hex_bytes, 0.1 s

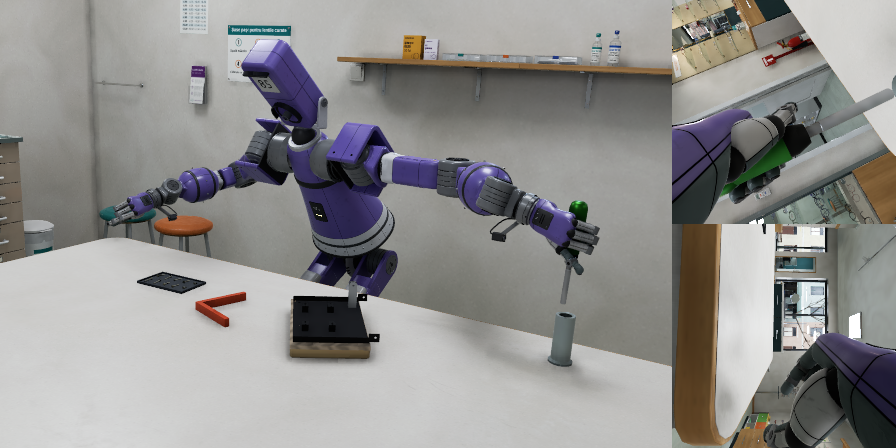R -678 508 2044, -83 49 -25, 11 -28 -95, 23, tips 15 20 124, 15 73 126, 6 43 74, -10 41 66. L 529 316 1260, 96 27 2, -1 -3 100, 0, tips 64 -96 79, 21 -42 84, 6 -37 78, -11 -35 73. Base. Camera 1324, 1 23 97, 100 -4 0

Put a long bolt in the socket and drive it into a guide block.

800800800800800800C36800800800800800800800800800800800800800800800800800800FFF800800800800800800800800800800800800800800800
